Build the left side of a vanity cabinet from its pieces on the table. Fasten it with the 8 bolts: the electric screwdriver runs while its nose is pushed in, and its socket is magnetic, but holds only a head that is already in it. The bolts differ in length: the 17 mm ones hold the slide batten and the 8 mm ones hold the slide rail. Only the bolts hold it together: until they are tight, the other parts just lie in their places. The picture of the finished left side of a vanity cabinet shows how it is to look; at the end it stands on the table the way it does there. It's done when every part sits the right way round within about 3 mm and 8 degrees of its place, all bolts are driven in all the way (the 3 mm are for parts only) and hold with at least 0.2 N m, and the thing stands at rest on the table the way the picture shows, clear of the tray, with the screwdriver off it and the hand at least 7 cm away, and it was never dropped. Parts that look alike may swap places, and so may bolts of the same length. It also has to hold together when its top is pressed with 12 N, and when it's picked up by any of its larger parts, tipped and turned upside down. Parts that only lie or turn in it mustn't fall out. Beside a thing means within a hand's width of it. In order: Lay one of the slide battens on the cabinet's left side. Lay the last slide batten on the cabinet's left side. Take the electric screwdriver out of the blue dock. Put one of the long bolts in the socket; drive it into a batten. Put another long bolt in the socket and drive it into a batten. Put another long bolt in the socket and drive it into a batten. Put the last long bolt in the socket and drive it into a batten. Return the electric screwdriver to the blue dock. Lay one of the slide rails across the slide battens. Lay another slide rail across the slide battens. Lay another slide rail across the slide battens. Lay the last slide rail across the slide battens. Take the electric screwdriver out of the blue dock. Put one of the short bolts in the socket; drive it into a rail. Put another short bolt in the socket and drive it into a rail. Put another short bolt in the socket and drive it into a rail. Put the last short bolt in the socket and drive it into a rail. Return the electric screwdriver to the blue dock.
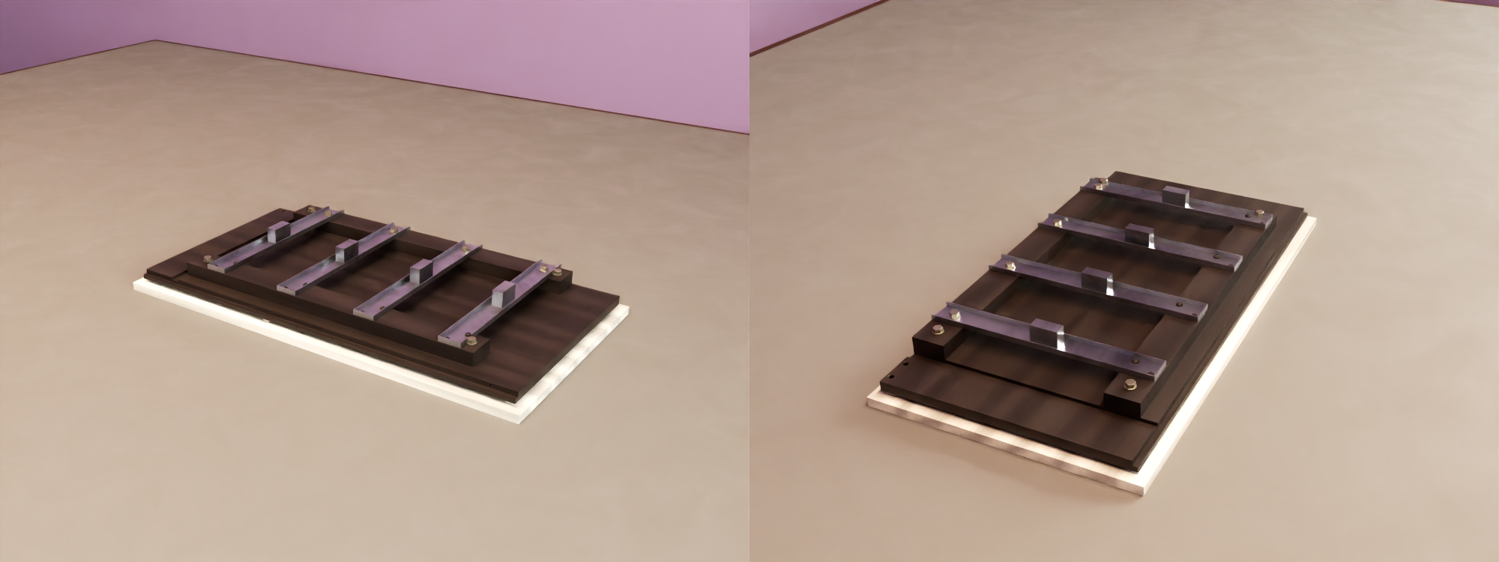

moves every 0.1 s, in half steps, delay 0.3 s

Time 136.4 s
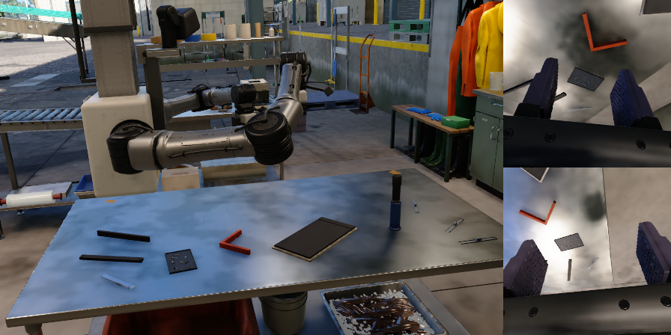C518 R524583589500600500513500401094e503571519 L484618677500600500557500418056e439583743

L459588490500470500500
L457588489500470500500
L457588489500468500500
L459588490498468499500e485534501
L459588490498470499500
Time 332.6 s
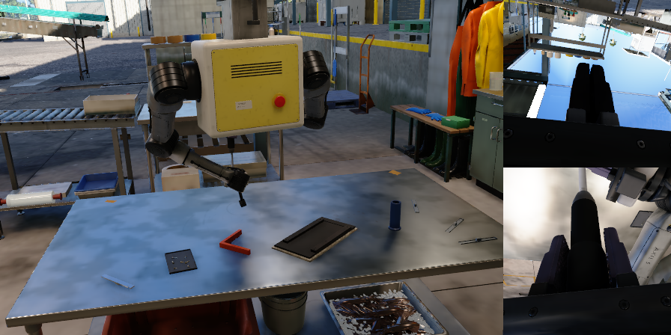C518 R468620721479597486556501417035e555600718 L468665721484525595401500483001e408608670

L499496502516500502506e504518482
L499498502520500503500
R499504497 L499498502520500505490
R500506500498500499500 L499498502514500503506
R500510500 L499498502
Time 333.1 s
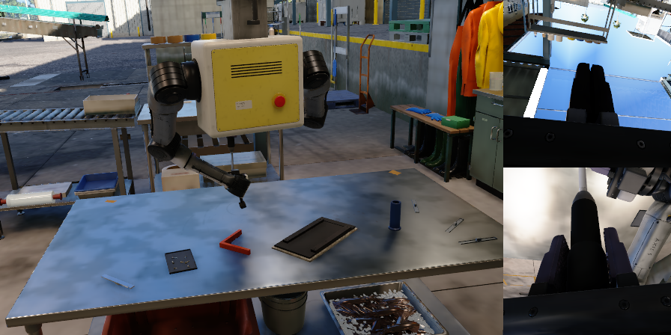C518 R468619721479597486556501417035e555599718 L468665722483513598401500483001e410611668

R501512498
L500496500502500501500
hold
hold
R500500500 L499496502502500501506
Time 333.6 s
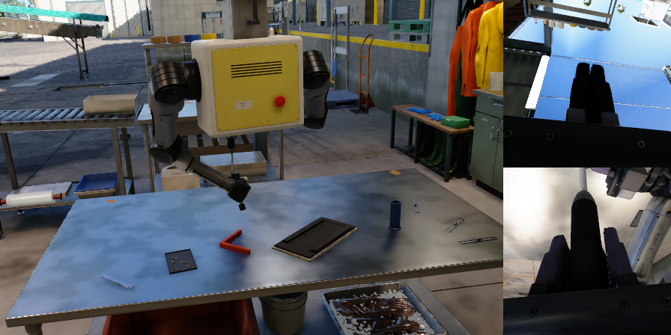C518 R468620720479597486556501417035e555600718 L468665722483505598401500483002e412613667

R500496500
R500496500 L501498503500500500506
hold
L500500500
hold
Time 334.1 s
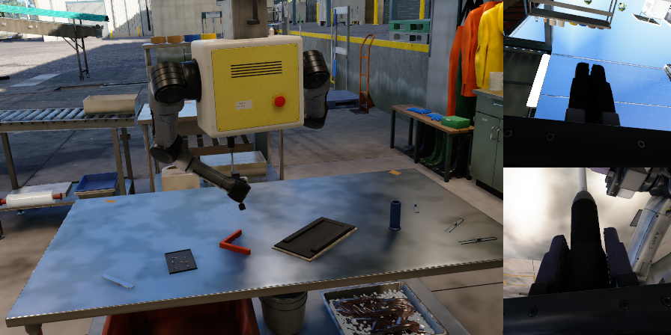C518 R468619721479597486556500417035e555600718 L468665722483504599401500483002e412613667

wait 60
L499500502500500500515
L499500502500500500507
hold
hold
hold
hold
